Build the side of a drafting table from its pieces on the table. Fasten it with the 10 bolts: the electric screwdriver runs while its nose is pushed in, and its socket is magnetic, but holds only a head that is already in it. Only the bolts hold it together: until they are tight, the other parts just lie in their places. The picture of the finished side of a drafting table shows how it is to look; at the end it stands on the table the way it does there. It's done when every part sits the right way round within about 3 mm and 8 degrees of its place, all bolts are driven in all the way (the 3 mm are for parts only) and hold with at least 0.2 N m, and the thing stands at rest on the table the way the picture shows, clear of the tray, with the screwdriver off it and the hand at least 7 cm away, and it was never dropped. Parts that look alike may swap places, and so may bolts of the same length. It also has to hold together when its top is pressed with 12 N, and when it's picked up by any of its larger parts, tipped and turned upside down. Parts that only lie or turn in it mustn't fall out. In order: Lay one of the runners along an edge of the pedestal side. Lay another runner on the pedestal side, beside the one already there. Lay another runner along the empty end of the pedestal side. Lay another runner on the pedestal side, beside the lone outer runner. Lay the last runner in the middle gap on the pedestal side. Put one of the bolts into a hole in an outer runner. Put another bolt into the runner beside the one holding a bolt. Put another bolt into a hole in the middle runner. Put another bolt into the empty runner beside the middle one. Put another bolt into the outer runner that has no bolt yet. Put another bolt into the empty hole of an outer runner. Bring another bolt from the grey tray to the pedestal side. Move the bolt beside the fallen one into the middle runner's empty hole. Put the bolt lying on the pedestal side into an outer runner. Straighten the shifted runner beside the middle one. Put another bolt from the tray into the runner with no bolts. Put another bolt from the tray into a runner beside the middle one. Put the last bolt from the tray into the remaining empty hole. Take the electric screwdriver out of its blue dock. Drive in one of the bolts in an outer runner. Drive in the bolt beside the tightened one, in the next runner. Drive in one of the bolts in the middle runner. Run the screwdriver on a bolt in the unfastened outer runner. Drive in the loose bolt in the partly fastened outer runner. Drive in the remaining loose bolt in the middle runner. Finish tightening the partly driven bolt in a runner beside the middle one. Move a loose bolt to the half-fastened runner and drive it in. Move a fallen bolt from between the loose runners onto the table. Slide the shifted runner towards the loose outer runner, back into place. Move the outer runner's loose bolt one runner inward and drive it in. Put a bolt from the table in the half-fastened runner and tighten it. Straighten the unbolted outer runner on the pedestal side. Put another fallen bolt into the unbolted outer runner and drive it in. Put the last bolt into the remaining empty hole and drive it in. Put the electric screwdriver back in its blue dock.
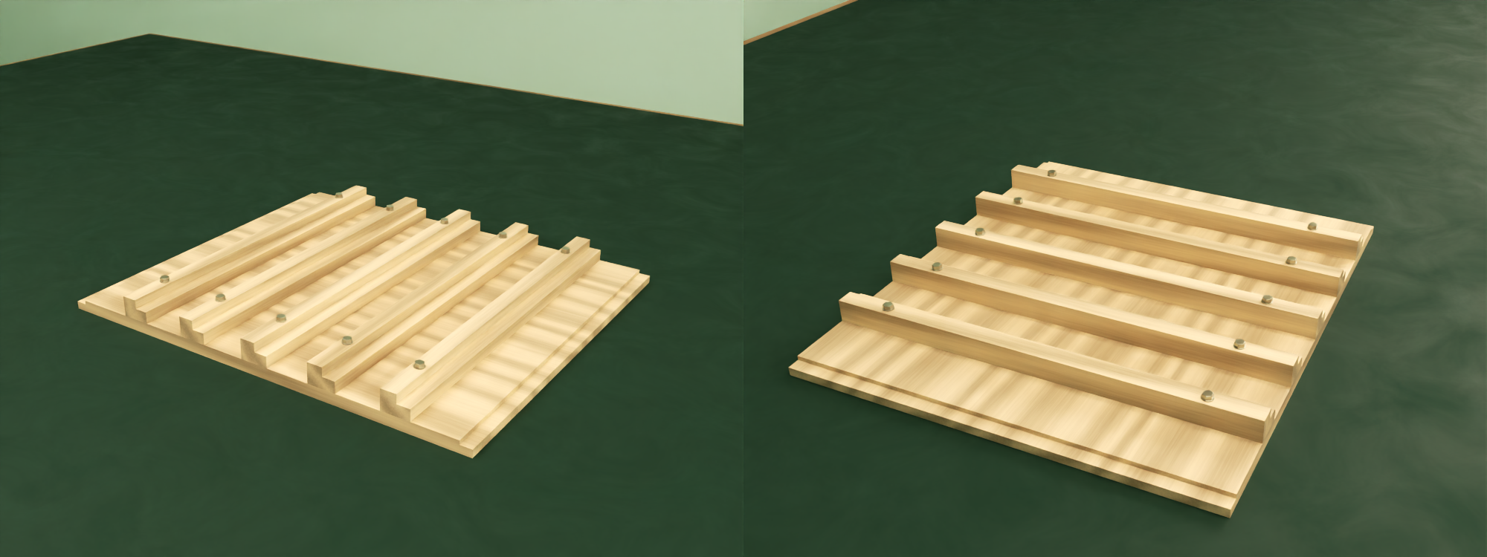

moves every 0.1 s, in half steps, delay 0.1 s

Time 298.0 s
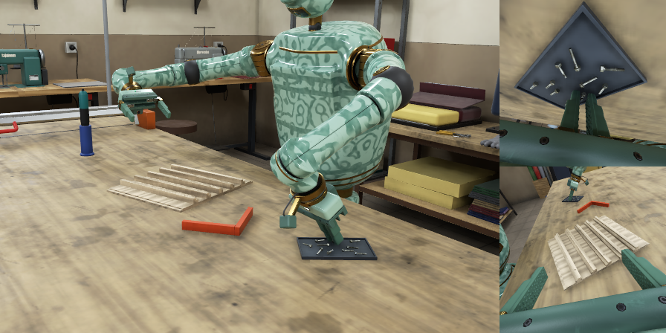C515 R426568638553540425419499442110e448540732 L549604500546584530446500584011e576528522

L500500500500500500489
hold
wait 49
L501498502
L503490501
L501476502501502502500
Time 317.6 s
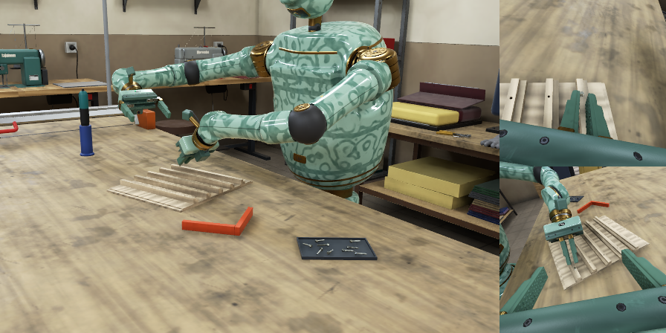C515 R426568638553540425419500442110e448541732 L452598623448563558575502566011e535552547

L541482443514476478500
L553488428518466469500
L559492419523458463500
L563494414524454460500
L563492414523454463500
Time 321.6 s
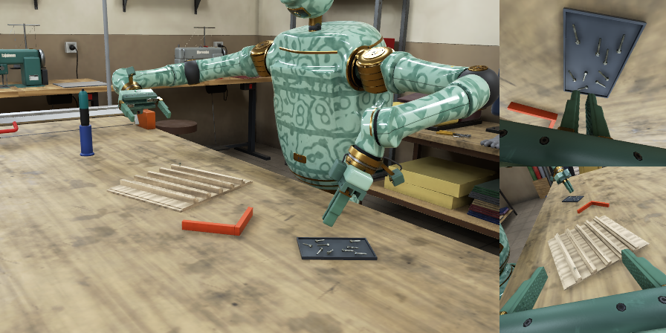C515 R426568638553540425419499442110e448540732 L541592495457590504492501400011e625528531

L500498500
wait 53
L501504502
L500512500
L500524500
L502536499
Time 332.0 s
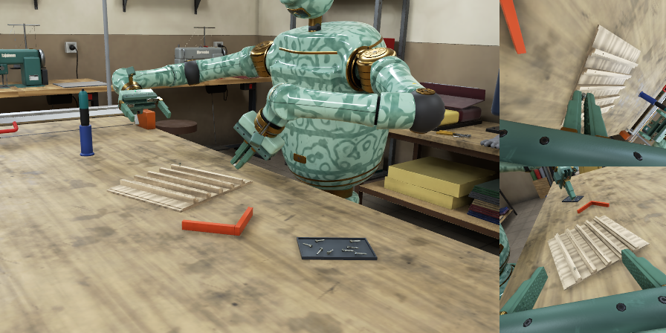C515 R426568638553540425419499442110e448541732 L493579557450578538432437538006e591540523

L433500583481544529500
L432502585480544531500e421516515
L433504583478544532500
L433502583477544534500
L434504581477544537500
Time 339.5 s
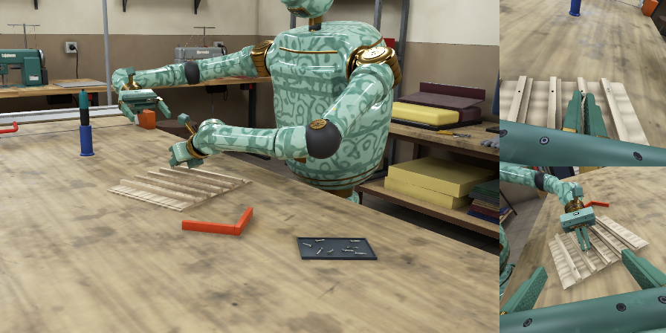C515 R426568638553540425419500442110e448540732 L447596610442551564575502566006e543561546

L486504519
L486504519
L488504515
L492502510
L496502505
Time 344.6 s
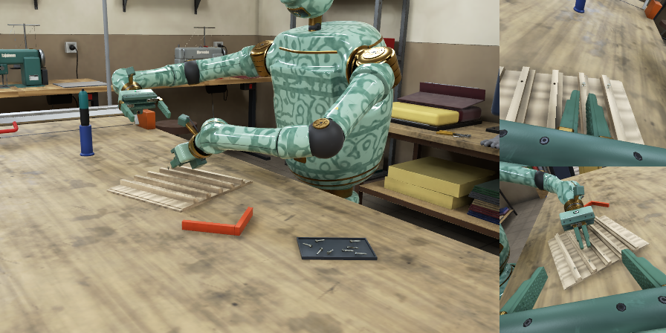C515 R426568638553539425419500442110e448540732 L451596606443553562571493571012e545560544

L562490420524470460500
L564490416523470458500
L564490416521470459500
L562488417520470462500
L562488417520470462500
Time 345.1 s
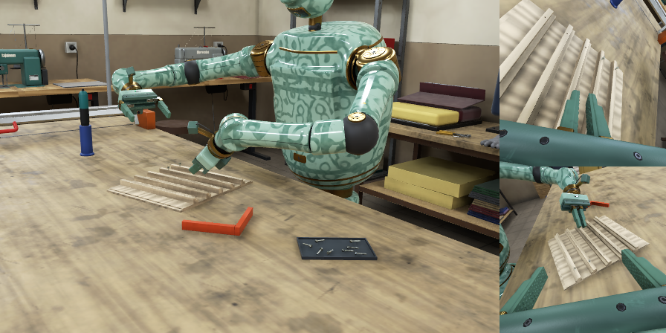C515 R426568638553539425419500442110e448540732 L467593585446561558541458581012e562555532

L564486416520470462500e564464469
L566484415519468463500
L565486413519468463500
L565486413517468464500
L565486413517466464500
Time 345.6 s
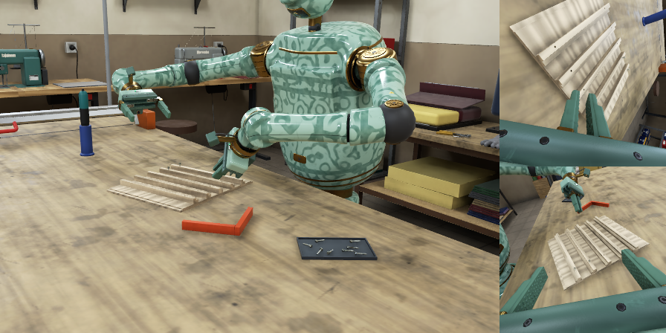C515 R426568638553540425419499442110e448541732 L484589563451568555500437578012e579546524

L565486413518464466500
L563486414517464467500
L563488414515464466500
L563488414515464466500
L563488414515462466500
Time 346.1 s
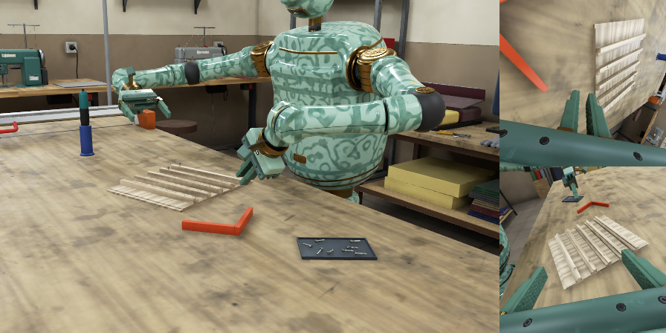C515 R426568638553540425419499442110e448541732 L500585541456575550457434561012e594539523

L565490413517458464500
L565492413517456464500
L565494413516452463500
L565496413515450461500
L562500417515446461500
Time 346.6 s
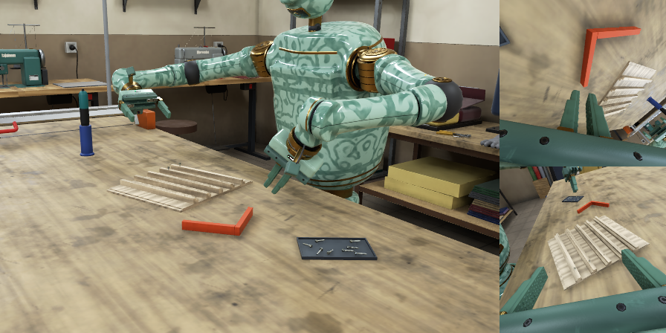C515 R426568638553540425419500442110e448541732 L517583518462581545419447526012e602534523

L559502422516444460500
L554506430515442461500
L546510440513440462500e497488499
L537518451512440463500
L529524461511440466500
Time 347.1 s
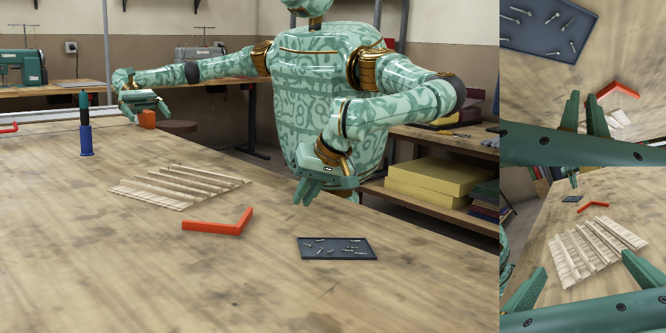C515 R426568638553540425419499442110e448540732 L530584500469587539406479472012e604531523

L519530475509448470500
L512532482506458477500
L506526491504474485500
L505520497503488493500
L502510499501496497500
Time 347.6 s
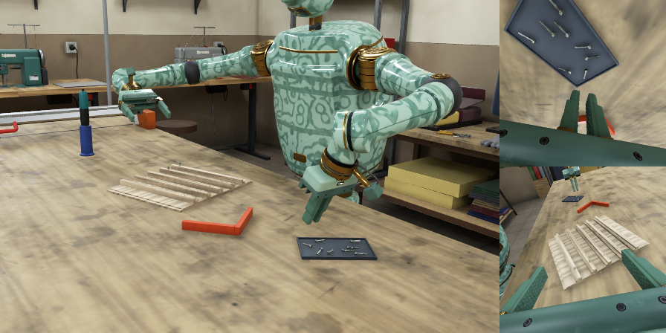C515 R426568638553540425419500442110e448540732 L533591495474590534421500439012e602532523

hold
hold
hold
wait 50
L501502502
L501508502500498500500
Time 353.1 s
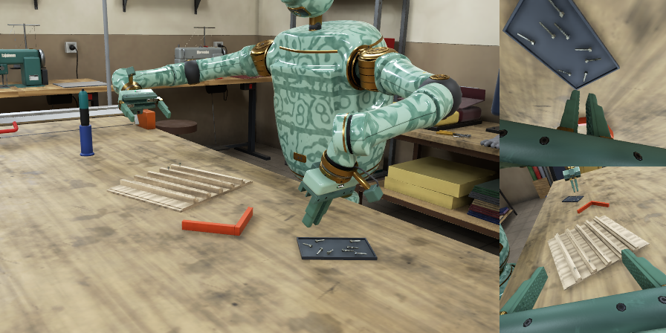C515 R426568638553540425419500442110e448540732 L533592494474590534421501438012e601532523

L500516500
L500528500500496500500
L500536500500496500500
L501536502498496501500
L501530502
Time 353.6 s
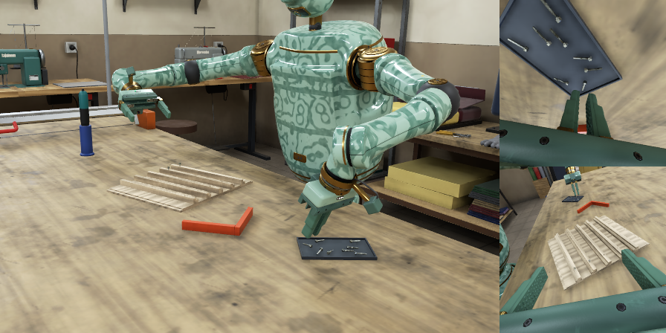C515 R426568638553540425419500442110e448540732 L532599494473590534423501436012e601535523

L501522502500498500500
L500514500
L502510499
hold
hold
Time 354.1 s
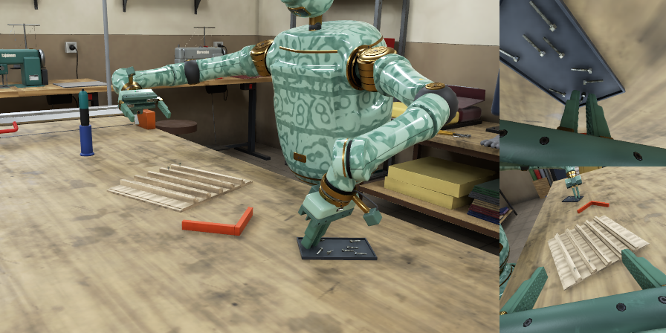C515 R426568638553540425419500442110e448540732 L533604494473590533424501435012e600537523

L500500500500500500488
hold
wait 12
L501498502
L501490502
L500480500498502501500
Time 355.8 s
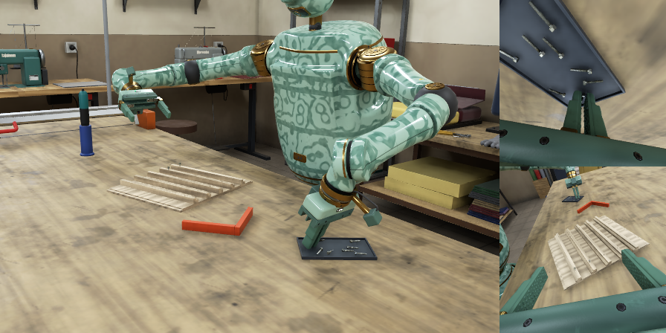C515 R426568638553540425419500442110e448540732 L533604494473590533424501435006e600537523

L498464501499504503500
L498454504499510506500
L492448510497522509500
L485450520494534516500
L473454532491546526500
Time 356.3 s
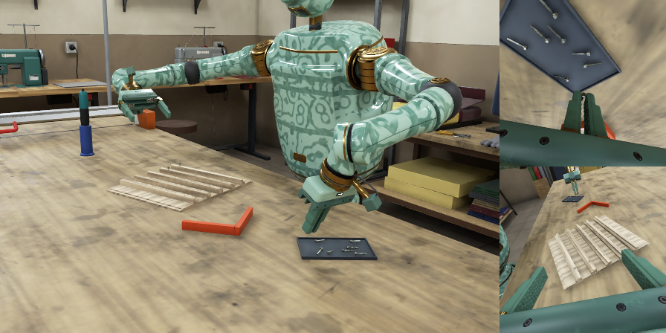C515 R426568638553540425419499442110e448540732 L532595495472590534419497442006e602534523

L464460543490556531500
L451466557487560535500
L441470566487560535500
L435476575487556535500e485498496
L431478577487552535500
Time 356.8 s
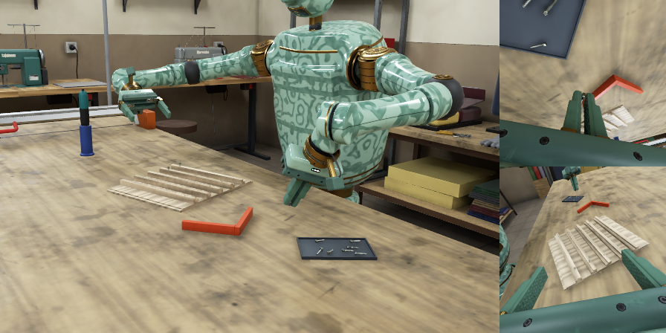C515 R426568638553540425419500442110e448540732 L522585508466585540406468489006e602533523

L429480581488548532500
L430482583487544531500
L430484583487540531500
L430488583488538529500
L429490584488538529500
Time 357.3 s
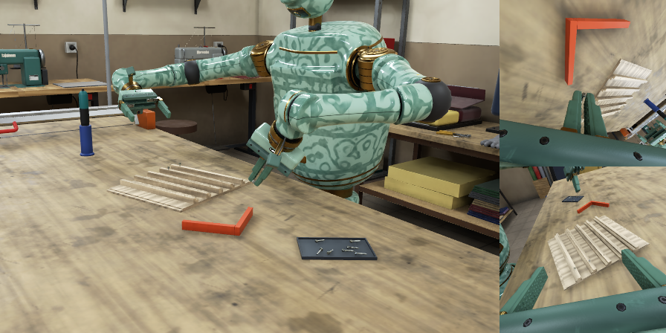C515 R426568638553540425419499442110e448540732 L504581529461580545424444532006e595534522

L427492585487538531500
L428494582487536531500
L428494582487534531500
L429496584485534532500
L429498584485534532500
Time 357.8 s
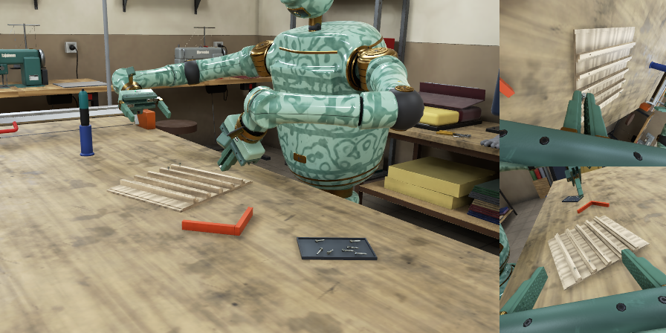C515 R426568638553540425419500442110e448540732 L485579551457574551457433561006e581539523

L429500581483534533500
L428502580485532534500
L428506580483532536500
L428506580481534537500e432516529
L431508580479536541500
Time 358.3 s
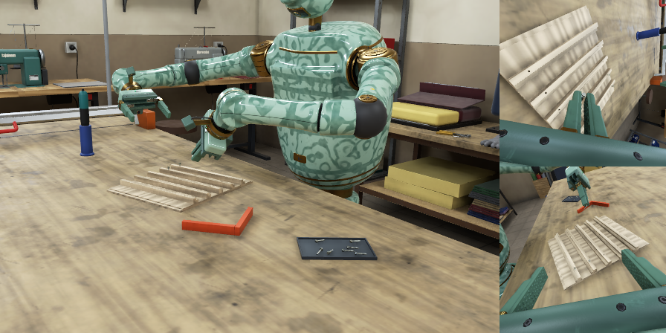C515 R426568638553540425419500442110e448540732 L467580572452568555499437578006e563545528

L433512579477538544500
L435518575476540547500
L439520567475538548500
L449524556472538552500
L460528544471536551500
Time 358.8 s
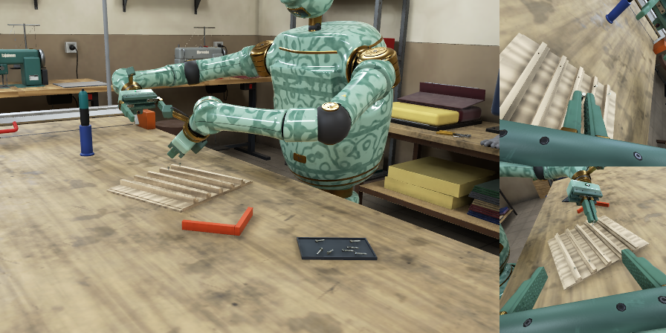C515 R426568638553540425419500442110e448540732 L449584592447559560549463579006e546551538

L474532529476530543500
L483536518482524534500
L491534508488516522500
L496528505493508512500
L500520500
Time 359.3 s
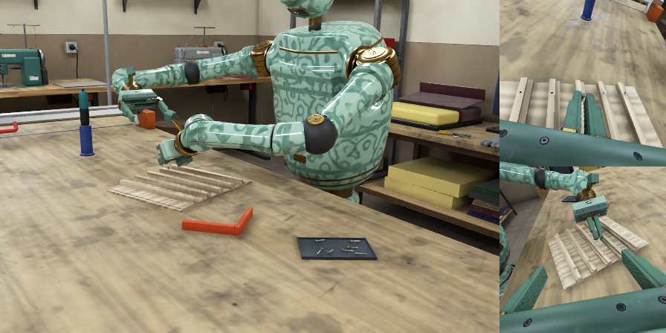C515 R426568638553540425419500442110e448540732 L441593599443551564574500567006e541559546

L500512500
hold
hold
hold
hold
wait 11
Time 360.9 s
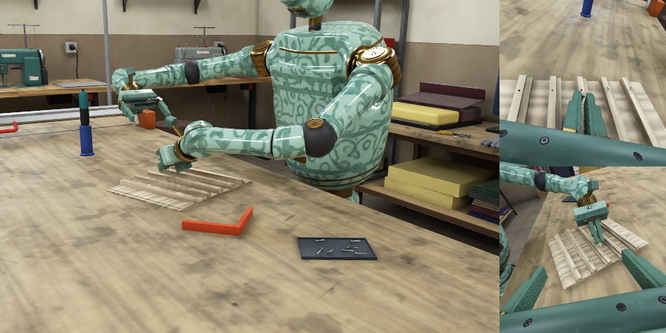C515 R426568638553540425419500442110e448540732 L441596599442551564575502566006e541561547

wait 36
L499500503
L496500505
L492502510
L488502515
L485502517
L483502518
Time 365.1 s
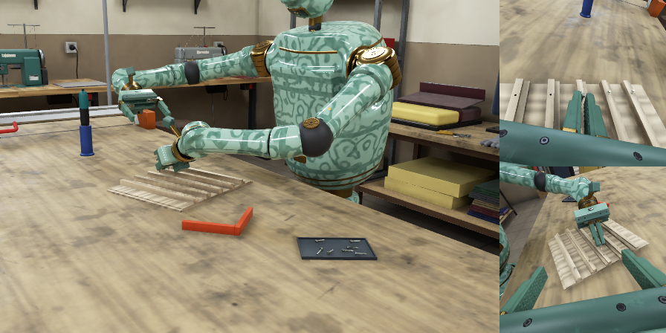C515 R426568638553540425419500442110e448540732 L439596602443551564575502566006e539561549

L487504516
L492502513
L496502505
L498502501
L501504502
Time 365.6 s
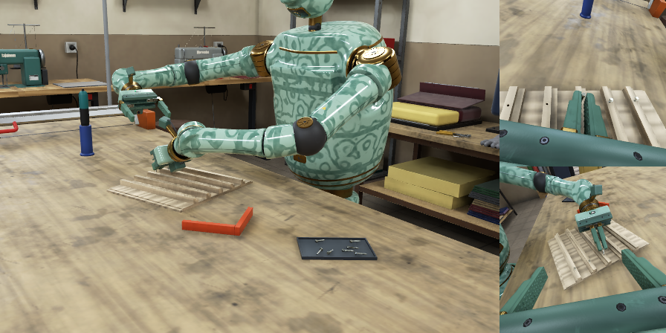C515 R426568638553540425419500442110e448540732 L436597604442551564575502566006e536561553

L501504502
L501504502
L500504500
hold
L502502499
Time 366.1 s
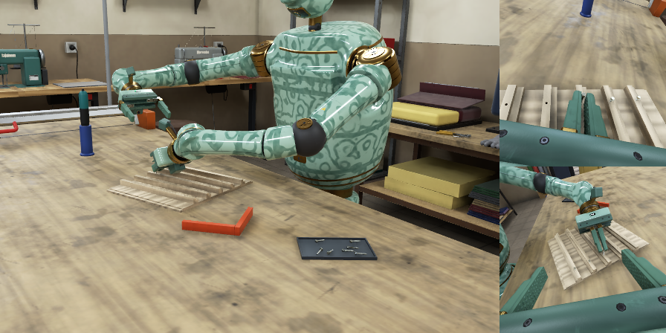C515 R426568638553540425419500442110e448540732 L436599605443551564575502566006e536562553

hold
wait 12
L501500502
hold
L500502500500500500509
hold
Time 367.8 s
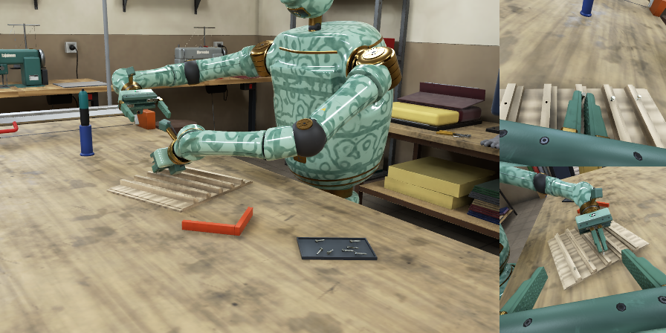C515 R426568638553540425419500442110e448540732 L436599605442551564575502566006e536562553

L503500501500500500514
L503500501500500500505
hold
hold
L500498500
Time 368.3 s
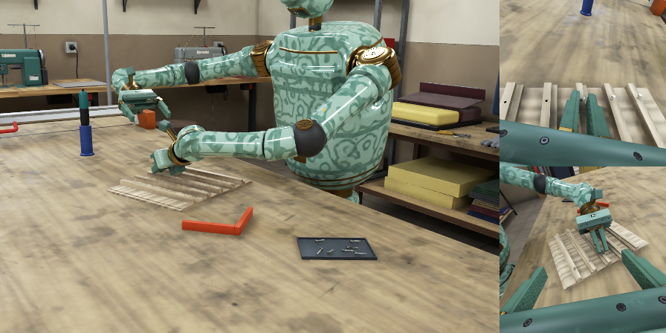C515 R426568638553540425419500442110e448540732 L436600604443551564575502566012e536562554

hold
hold
L505496497
L509492492
L517486482
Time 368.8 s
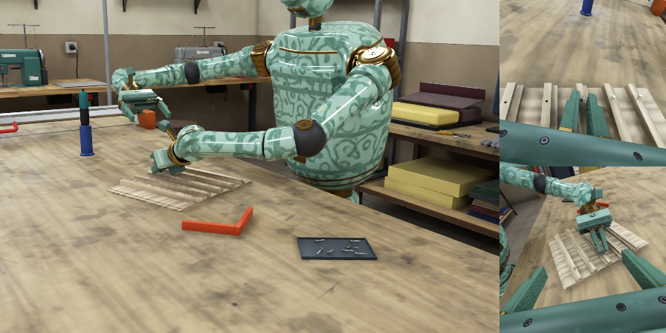C515 R426568638553540425419500442110e448540732 L436599604443551564575502566012e536562553

L525482473499500498500
L540482459499498491500
L552486448499496484500
L564488438497496478500
L571492430495496472500
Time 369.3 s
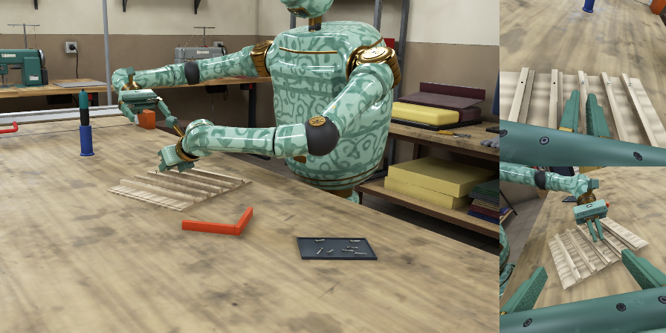C515 R426568638553539425419500442110e448540732 L444596595444555562574498568012e543559544

L574492424496496469500
L576494423495494467500
L578492423494494470500
L578490423494494470500
L577488424495494472500
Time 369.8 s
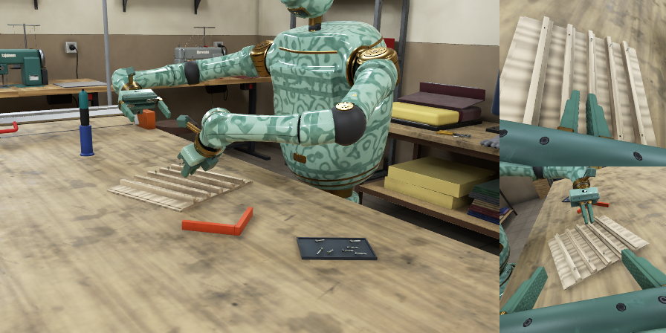C515 R426568638553539425419500442110e448540732 L464594576458571557567483572012e556548532

L578488426494494473500
L578490426494494473500
L575490425494492473500
L577488424493492471500
L577486424491492472500
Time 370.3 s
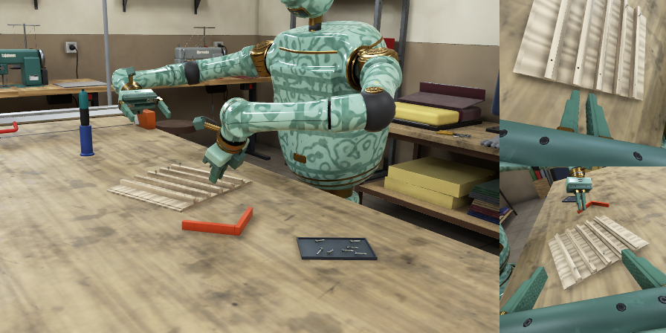C515 R426568638553539425419500442110e448540732 L484591556472582550557472577012e569539525

L578486423491492472500
L579488420491492472500
L577488422489492473500
L577488422489492473500
L577490422489490473500
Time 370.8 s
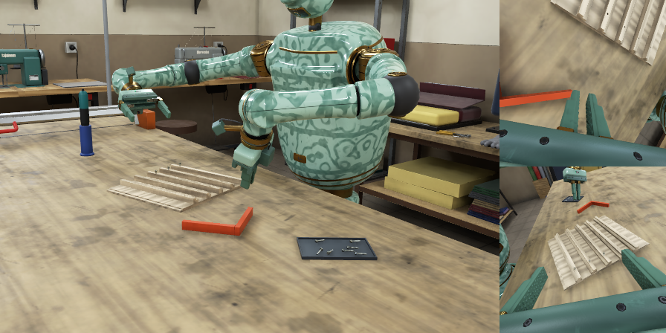C515 R426568638553540425419500442110e448540732 L504587536489590542543466584012e580530522

L578490423488490472500
L578490423488490472500
L578490423485488471500
L578492423484488470500
L578494423483488468500
